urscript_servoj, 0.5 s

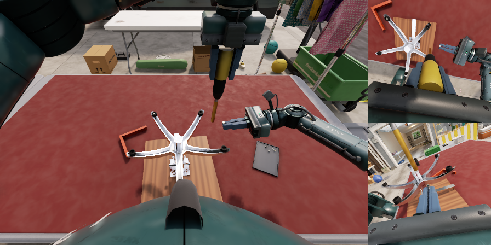R joints 42 51 -57 84 -36 62 -86, 470 -143 205, 1 98 -22, 99 -4 -14, 2. L joints 110 -5 -86 63 -73 100 70, 452 -89 408, -1 0 -100, -1 -100 0, 34. Torso joints 439. Base. Head 0 47. Camera 109 0 607, 68 0 -73, 0 -100 0
servoj([0.7341, 0.8966, -0.9901, 1.4681, -0.6356, 1.0766, -1.5015]) # right
rq_move(251) # right
servoj([1.9129, -0.0907, -1.5088, 1.1021, -1.2694, 1.7509, 1.2293]) # left
rq_move(175) # left
set_torso([0.439])
set_base([0.000, 0.000, 0.0000])
set_head([0.0009, 0.8215])

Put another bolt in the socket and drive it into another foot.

servoj([0.7008, 0.8279, -0.9558, 1.5195, -0.6512, 1.0153, -1.6199]) # right
rq_move(255) # right
servoj([1.9141, -0.0903, -1.5076, 1.1023, -1.2693, 1.7513, 1.2294]) # left
rq_move(255) # left
